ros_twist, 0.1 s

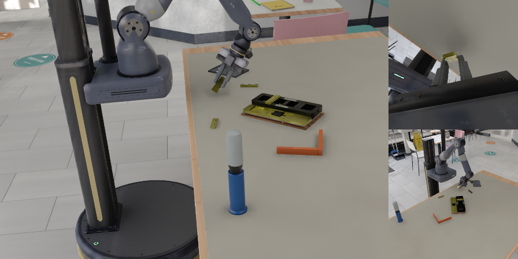R 356 23 52, -55 -9 -83, 76 -48 -45, 24. Base. Camera 230 -1797 763, 1 90 -44, 100 -5 -8

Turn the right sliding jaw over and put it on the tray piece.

twist: {linear: {x: 0.052, y: -0.077, z: 0.024}, angular: {x: 1.12, y: -0.41, z: -0.17}}
gripper: {position: 0.000}
cmd_vel: {linear: {x: 0.000, y: 0.000}, angular: {z: 0.00}}
